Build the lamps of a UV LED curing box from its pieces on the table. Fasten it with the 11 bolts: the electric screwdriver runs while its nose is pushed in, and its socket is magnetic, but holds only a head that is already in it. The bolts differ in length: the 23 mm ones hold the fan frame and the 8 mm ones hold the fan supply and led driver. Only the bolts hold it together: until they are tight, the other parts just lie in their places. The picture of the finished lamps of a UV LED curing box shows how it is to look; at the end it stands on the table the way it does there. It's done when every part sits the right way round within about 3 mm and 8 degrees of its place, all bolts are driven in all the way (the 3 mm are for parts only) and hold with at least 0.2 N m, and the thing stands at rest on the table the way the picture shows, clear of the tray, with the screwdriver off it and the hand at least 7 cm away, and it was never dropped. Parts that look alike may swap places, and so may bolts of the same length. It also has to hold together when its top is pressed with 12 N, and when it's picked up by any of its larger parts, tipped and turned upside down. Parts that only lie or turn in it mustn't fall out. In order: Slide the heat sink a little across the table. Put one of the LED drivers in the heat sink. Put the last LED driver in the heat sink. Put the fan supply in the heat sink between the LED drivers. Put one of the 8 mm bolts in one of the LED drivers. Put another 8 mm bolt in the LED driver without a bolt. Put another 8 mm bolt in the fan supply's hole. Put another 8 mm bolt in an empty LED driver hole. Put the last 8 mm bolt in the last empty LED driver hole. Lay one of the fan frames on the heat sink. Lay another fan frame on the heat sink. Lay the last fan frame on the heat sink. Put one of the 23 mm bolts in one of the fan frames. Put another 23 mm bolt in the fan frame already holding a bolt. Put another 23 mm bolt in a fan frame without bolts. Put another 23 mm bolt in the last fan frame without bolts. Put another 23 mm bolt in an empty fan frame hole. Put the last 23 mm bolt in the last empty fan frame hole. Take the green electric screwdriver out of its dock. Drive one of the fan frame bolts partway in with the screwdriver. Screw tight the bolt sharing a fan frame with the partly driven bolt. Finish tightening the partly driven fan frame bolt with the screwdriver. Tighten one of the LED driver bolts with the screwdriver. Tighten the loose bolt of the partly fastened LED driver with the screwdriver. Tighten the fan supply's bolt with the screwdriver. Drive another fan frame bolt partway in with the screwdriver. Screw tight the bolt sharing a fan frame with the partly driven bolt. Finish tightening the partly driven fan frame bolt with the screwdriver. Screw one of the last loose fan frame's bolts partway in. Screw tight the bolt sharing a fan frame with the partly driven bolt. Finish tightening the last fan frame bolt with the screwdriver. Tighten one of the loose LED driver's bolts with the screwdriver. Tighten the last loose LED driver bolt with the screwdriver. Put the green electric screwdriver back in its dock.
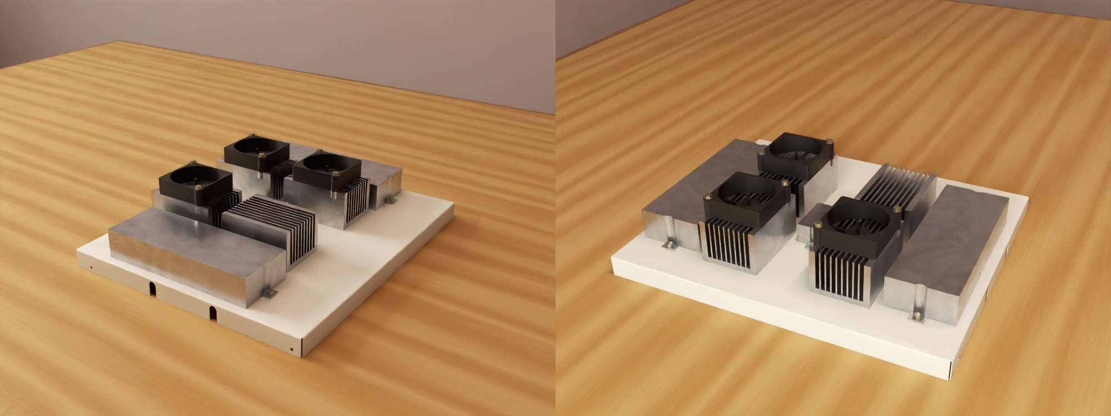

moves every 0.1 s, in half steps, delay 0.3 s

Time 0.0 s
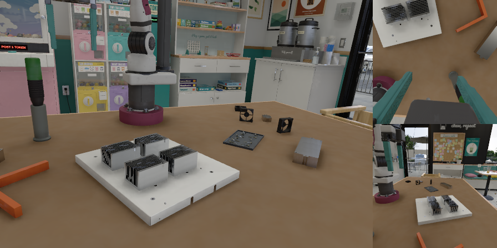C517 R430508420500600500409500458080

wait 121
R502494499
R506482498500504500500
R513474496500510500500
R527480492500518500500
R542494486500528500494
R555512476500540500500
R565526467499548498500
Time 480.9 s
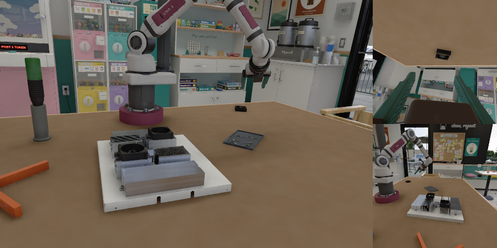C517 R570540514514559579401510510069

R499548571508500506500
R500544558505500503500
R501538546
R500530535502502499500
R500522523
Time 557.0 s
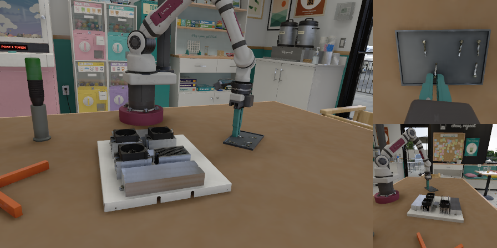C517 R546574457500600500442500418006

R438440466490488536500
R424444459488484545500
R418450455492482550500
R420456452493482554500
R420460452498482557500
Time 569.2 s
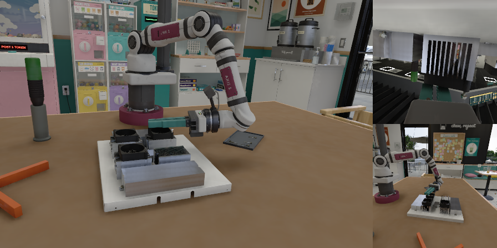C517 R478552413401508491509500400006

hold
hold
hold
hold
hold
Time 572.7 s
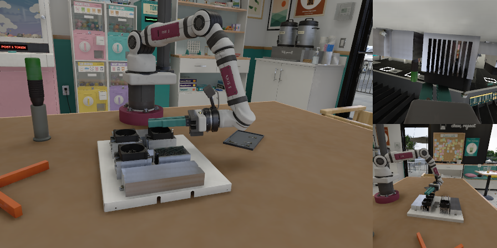C517 R478551413401508491509500400006

hold
hold
hold
hold
hold
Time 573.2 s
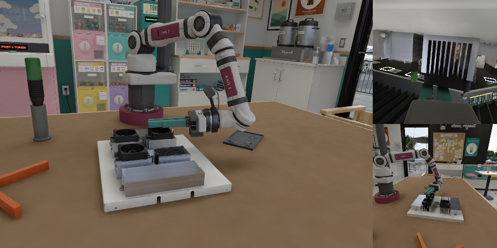C517 R478552413401508491509500400006

hold
hold
hold
hold
hold
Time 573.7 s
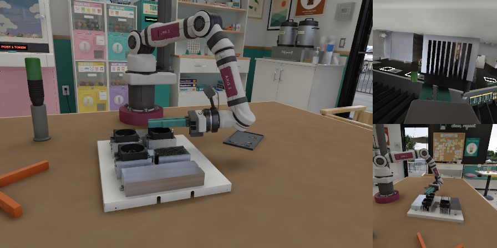C517 R478552413401508491509500400006

hold
hold
hold
hold
hold
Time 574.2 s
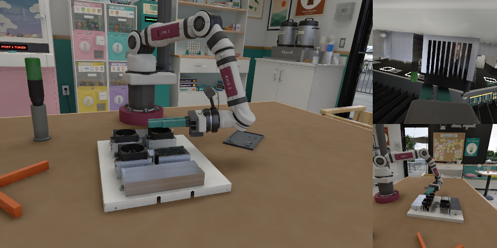C517 R478552413401508491509500400006

hold
hold
hold
hold
hold
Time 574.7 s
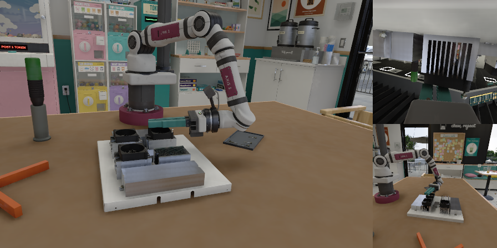C517 R478552413401508491509500400006

hold
hold
hold
hold
hold
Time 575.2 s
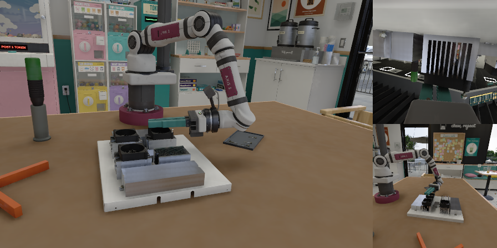C517 R478552413401508491509500400006

R500500500
R500498500
hold
R499498502
R499500502
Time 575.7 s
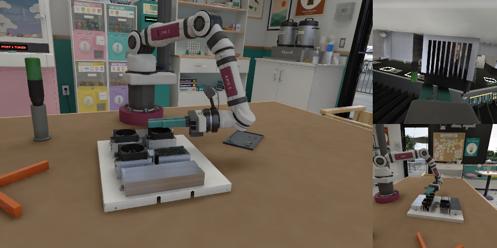C517 R478552413401508491509500400006

R500502500
hold
R500502500
hold
hold
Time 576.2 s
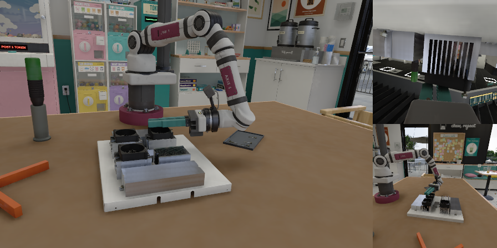C517 R478552414401508492508500400006

hold
hold
hold
hold
hold
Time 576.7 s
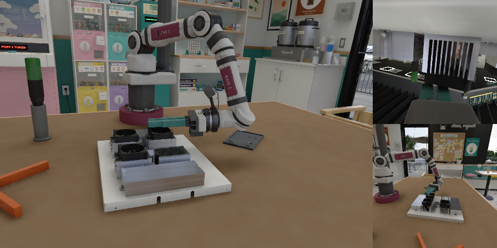C517 R478552414401508491509500400006

hold
hold
hold
hold
hold
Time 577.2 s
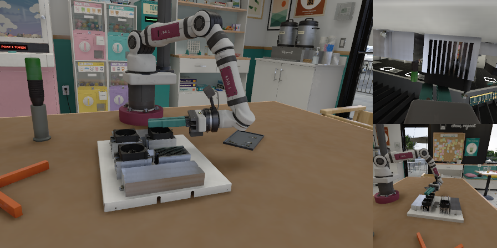C517 R478552414401508491509500400006

hold
hold
hold
hold
hold
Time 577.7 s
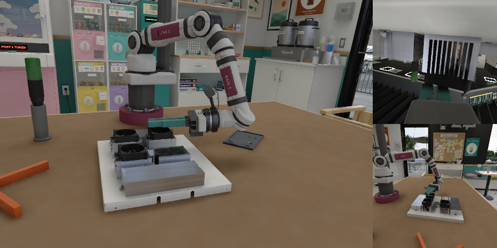C517 R478552414401508491509500400006

hold
hold
hold
hold
hold
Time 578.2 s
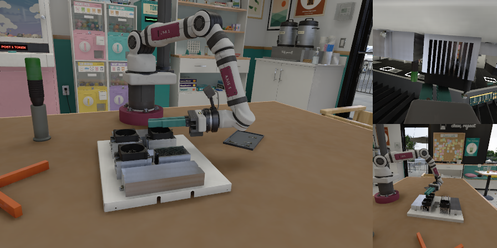C517 R478552414401508491509500400006

hold
hold
hold
hold
hold
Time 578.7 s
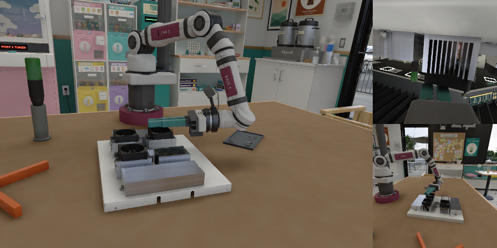C517 R478552414401508491509500400006

hold
hold
hold
hold
R500498500
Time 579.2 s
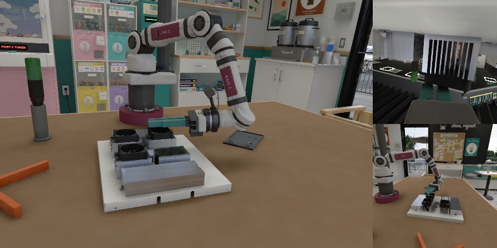C517 R478552414401508491509500400006

hold
R500498500
hold
hold
R500502500
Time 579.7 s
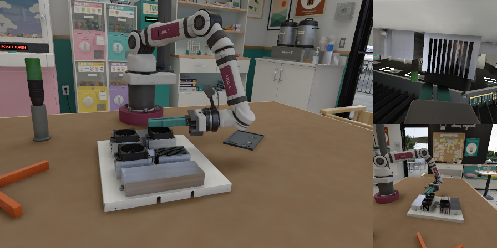C517 R478551414401508491509500400006

hold
R499502498
R499502498
hold
hold
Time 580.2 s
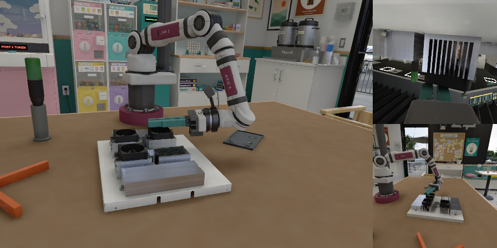C517 R478552414401508491509500400006

hold
hold
hold
hold
hold
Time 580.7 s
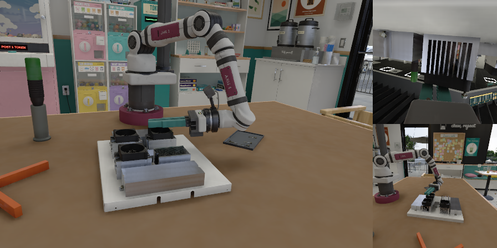C517 R478552413401508491509500400006

hold
hold
hold
hold
hold
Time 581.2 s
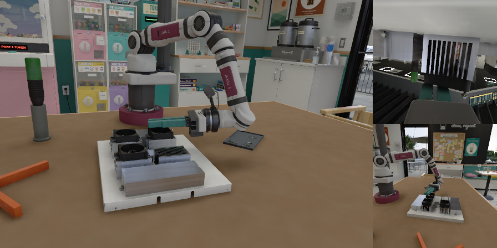C517 R478552413401508491509500400006

hold
hold
hold
hold
hold
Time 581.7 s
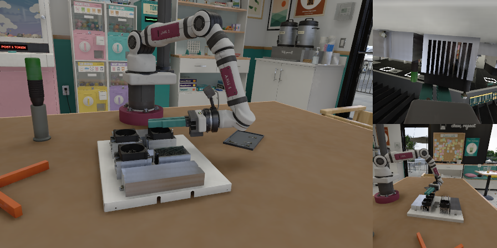C517 R478552413401508491509500400006

hold
hold
hold
hold
hold
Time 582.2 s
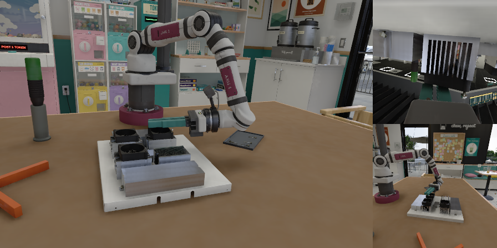C517 R478552413401508491509500400006

hold
hold
hold
hold
hold
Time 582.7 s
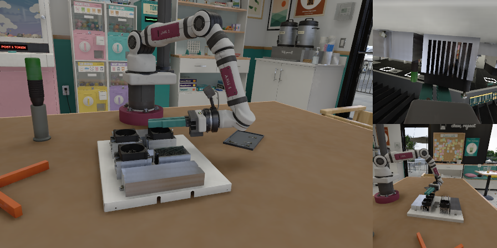C517 R478552413401508491509500400006

hold
hold
hold
hold
hold
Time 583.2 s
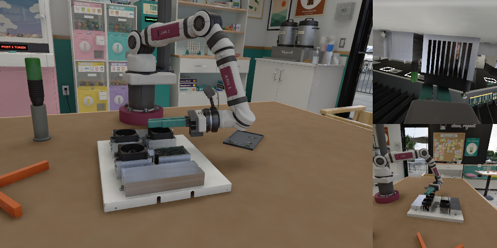C517 R478552413401508491509500400006

hold
hold
hold
hold
hold
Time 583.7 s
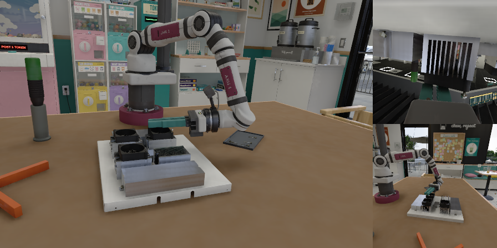C517 R478552413401508491509500400006

hold
hold
hold
hold
hold
hold
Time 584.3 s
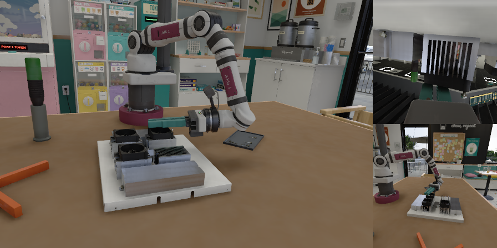C517 R478552413401508491509500400006

hold
hold
hold
R500502500500500500515
R500502500500500500506
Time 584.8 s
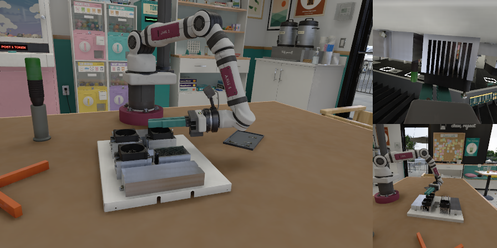C517 R478552413401508491509500400006

hold
hold
R500498500
R511490501499500498500
R524478505498502499500
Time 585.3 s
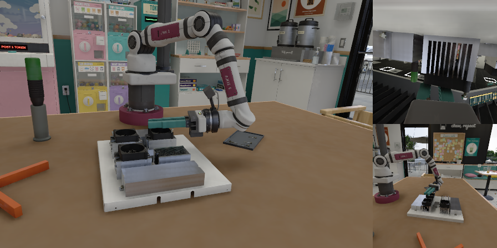C517 R478552413401508491509500400012

R539470512484508494500
R549466517466514489500
R555472524449520483500
R556480528439526482500
R553488526431530484500
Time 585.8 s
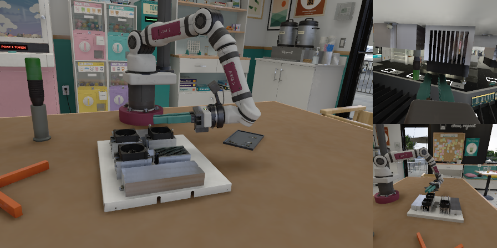C517 R482548415401510493506495400012

R551492525428532487500
R546496522426532490500
R544498523426534490500
R543502519426534490500
R544504516426534490500
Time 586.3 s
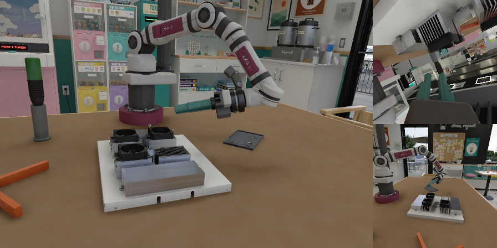C517 R496543422403524506482445418012

R546506514428534489500
R546508514430536489500
R545508512432538486500
R545508510432538486500
R545510510433540484500
